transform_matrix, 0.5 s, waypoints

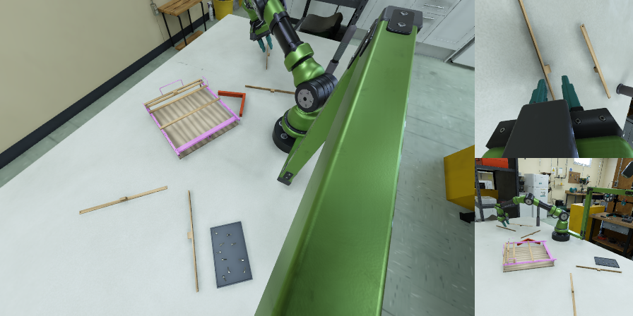R 330 -458 55, -39 -32 -86, -85 -25 47, 31. Camera 12 444 528, 23 -41 -88, -87 -49 0
matrix: 0.363 -0.847 -0.389 0.330 -0.915 -0.246 -0.320 -0.458 0.176 0.472 -0.864 0.055; gripper: 0.031

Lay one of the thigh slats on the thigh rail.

matrix: -0.152 -0.937 -0.316 0.288 -0.983 0.111 0.146 -0.422 -0.102 0.333 -0.938 0.095
